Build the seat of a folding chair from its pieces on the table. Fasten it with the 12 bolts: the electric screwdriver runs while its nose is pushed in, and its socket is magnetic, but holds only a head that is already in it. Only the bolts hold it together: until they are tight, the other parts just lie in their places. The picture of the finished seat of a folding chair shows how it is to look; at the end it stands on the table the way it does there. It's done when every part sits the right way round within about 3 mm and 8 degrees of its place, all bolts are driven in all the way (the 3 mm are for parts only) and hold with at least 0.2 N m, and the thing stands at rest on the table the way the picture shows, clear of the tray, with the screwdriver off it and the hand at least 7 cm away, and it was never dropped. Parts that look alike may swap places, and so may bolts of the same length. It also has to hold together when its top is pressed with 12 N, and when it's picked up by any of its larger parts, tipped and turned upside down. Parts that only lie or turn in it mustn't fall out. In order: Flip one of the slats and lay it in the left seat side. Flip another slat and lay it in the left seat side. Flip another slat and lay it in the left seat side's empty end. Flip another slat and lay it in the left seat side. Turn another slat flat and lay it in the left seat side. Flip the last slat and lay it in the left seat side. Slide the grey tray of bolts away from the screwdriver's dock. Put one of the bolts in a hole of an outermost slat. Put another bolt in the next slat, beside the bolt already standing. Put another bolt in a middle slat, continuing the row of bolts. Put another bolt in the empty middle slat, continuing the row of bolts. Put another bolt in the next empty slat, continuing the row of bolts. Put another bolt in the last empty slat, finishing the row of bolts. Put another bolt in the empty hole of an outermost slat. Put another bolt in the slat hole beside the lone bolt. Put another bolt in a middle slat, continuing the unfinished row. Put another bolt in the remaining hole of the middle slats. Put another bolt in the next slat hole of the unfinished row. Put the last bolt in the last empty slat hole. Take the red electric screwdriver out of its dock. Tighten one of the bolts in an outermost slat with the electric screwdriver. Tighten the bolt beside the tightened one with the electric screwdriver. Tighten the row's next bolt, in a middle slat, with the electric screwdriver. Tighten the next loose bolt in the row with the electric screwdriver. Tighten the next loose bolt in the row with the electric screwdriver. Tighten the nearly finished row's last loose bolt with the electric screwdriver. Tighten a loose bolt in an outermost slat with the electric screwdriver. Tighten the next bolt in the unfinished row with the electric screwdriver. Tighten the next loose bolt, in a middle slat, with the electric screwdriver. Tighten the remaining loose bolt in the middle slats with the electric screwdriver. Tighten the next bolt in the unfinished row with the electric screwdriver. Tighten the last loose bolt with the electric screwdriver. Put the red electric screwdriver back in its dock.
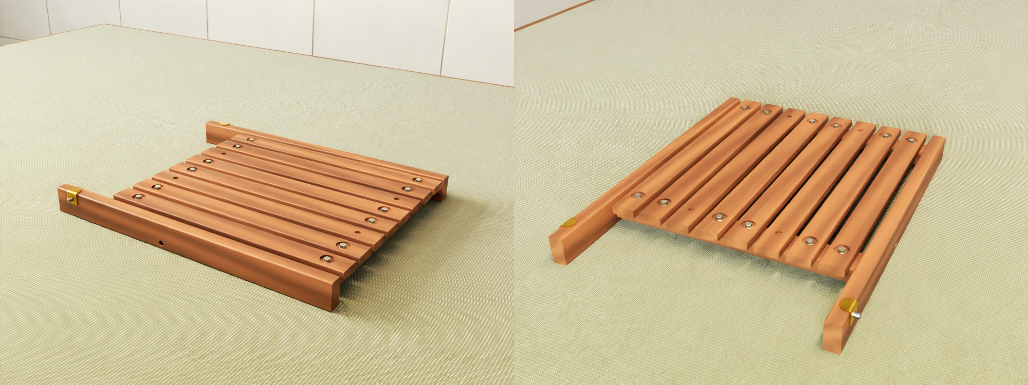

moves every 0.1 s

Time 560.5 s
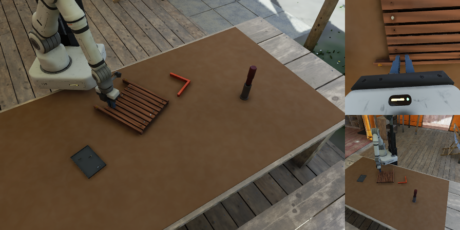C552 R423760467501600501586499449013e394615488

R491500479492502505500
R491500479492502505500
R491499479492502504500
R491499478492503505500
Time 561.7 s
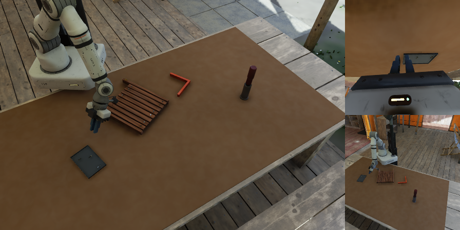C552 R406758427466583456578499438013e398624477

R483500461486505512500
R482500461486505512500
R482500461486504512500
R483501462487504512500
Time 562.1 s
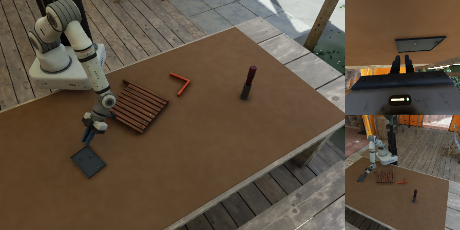C552 R399758410450566444574499433013e402634468

R485507467489504511500
R487512473491503510500
R492516483494502507500
R496516493497501503500
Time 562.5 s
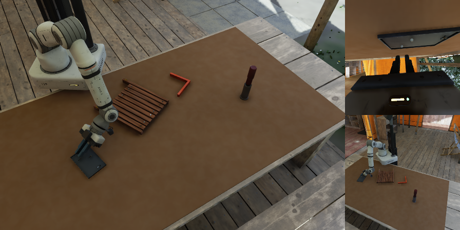C552 R394763398440551439571499430013e405646460

R498511499
hold
hold
hold
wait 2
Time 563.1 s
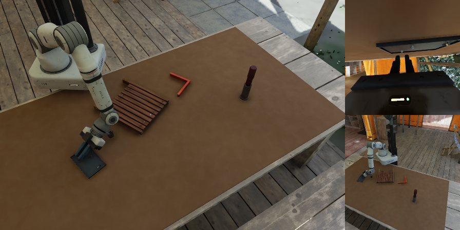C552 R394766398439550438571499429013e406649459

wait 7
R501502500500501500500
R501505500500502500500
R501506500500503500500
R501504500
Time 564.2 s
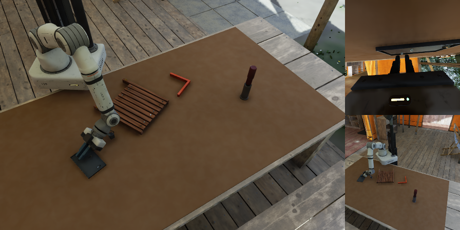C552 R394767398438550440569499428013e407651458

R500503501
R500504501
R500504500
R500504500
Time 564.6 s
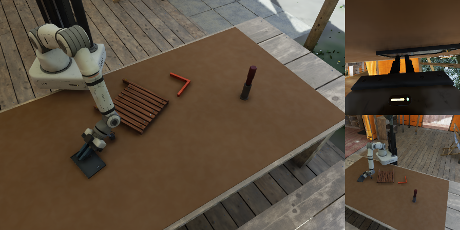C552 R394769398437550440569499427013e408653458

R500503500
R500500500
hold
hold
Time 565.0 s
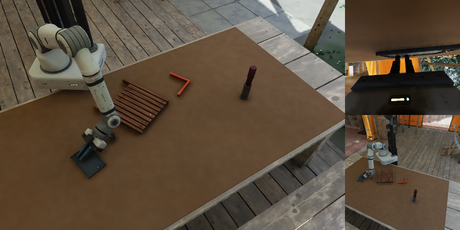C552 R394769398437550440569499427013e408653458

hold
hold
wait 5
R500500500500500500487
hold
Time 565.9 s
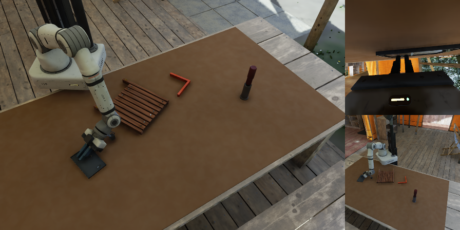C552 R394769398437550440569499427007e408653458

hold
hold
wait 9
R500495501
R501486503501499499500
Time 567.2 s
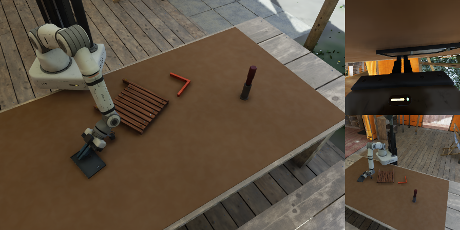C552 R394768398438551440569499427006e408652458

R505481511504498496500
R509484523508496492500
R513488531511495489500
R514490535512494488500
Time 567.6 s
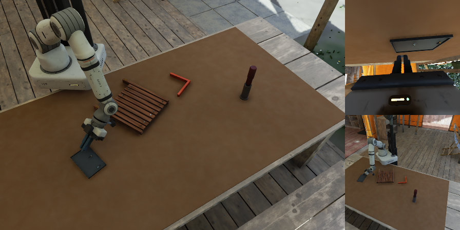C552 R399761408448565444573499432006e404639465

R515492536513494488500
R515494537514494489500
R515496537514494489500
R515497537514494489500
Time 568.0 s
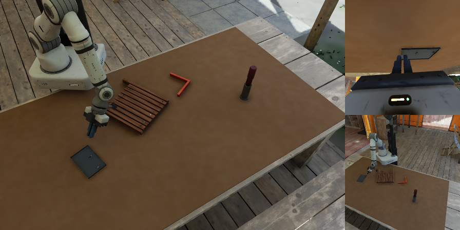C552 R405759424465581454579499439006e399627474

R515498538514493489500
R516500537515493489500
R515501537515494490500
R515501537516494491500
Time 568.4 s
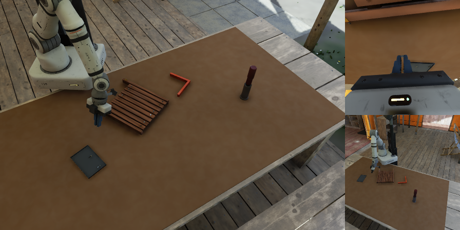C552 R411759440482593469584499446006e394619481

R516501537516494491500
R517500537516493491500
R515500533514494492500
R511499526511496493500
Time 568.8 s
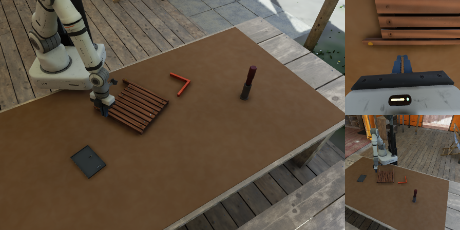C552 R418759454495599488589499454006e392616485

R508500520509497495500
R508500519509496496500
R509499524511496496500
R511497531513495494500
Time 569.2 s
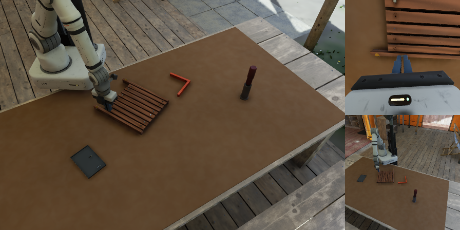C552 R421758464501600503591500458006e391615486

R513495536515494493500
R514495539517493493500
R514497538517493494500
R513500535515494494500
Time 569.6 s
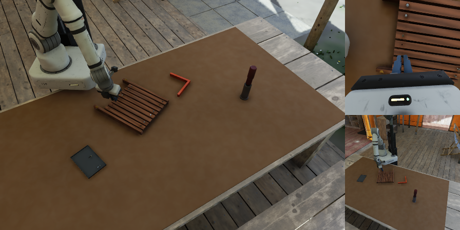C552 R426757478509597523594500466006e392615487

R510505526512496496500
R505511514507498498500
R502512505503499499500
hold
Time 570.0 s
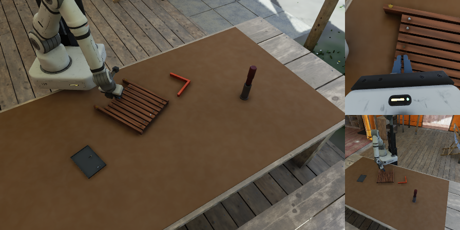C552 R429761485511593534595499470006e396619485

hold
hold
hold
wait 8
R500502500
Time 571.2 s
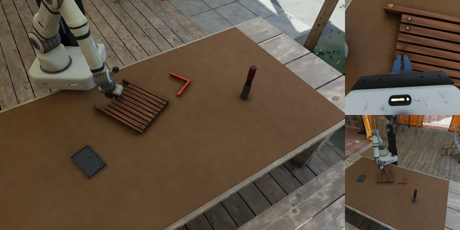C552 R429761485512593534595499470006e397619485

R501504501
R501505501
R500504500
R499504500
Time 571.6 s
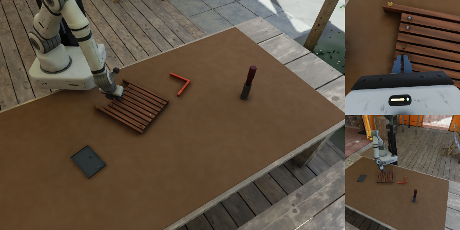C552 R429763485511593534595499470006e398620484

R500503500
R500503500
R500503500
R500503500
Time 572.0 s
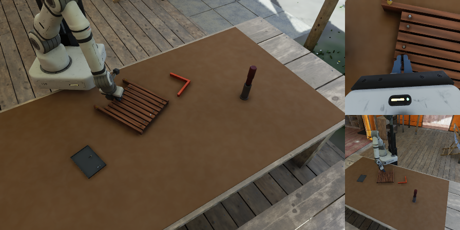C552 R429764485512593534595499470006e399621483

hold
hold
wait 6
R500500500500500500514
R500500500500500500507
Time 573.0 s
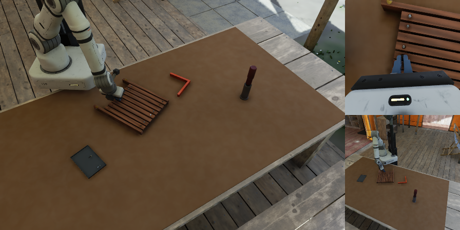C552 R429764485512593534595499470009e399621483

hold
hold
hold
hold
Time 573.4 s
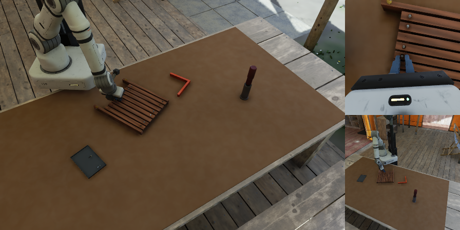C552 R429764485512593534595499470013e399621483

hold
hold
hold
hold
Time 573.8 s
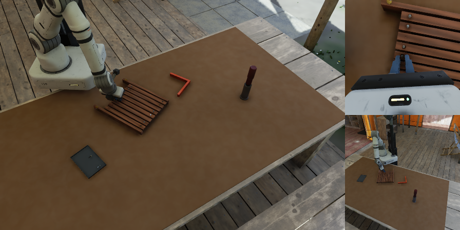C552 R429764485512593534595499470013e399621483

hold
hold
hold
hold
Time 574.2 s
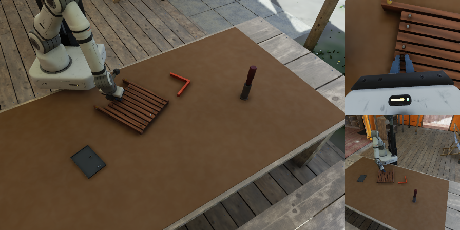C552 R429764485512593534595499470013e399621483

hold
hold
hold
hold
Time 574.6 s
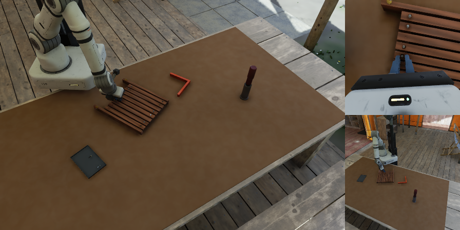C552 R429764485512593534595499470013e399621483

hold
hold
hold
hold
